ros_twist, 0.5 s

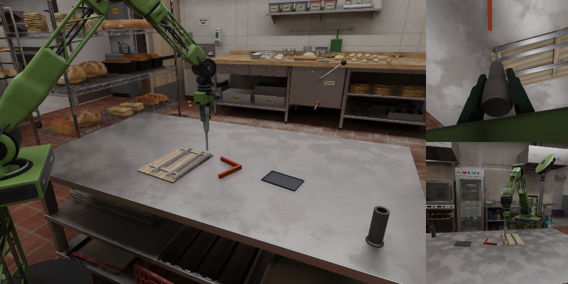R 866 68 193, 0 0 -100, -81 -58 0, 34. Base. Camera 444 -1136 601, 33 87 -38, 93 -36 -3

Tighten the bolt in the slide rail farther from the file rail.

twist: {linear: {x: 0.009, y: -0.017, z: -0.015}, angular: {x: 0.00, y: 0.00, z: 0.00}}
gripper: {position: 0.010}
cmd_vel: {linear: {x: 0.000, y: 0.000}, angular: {z: 0.000}}
